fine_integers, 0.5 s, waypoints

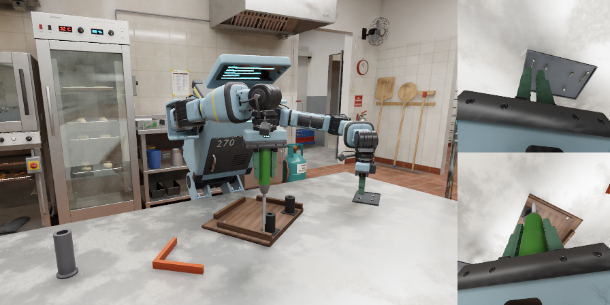R 681 -220 214, 0 0 -100, -36 -93 0, 34. L 589 316 48, 0 0 -100, -54 84 0, 10. Base. Camera 1323 -665 421, -87 45 -19, 46 89 -1
68144,-21996,21407,-30847,5802,-22,3359,58907,31619,4795,8812,-30110,9,972,0,0,0

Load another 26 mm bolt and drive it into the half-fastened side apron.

68052,-21997,21828,-30849,5792,-35,2362,58886,31625,4806,8812,-30112,12,986,-7,5,4
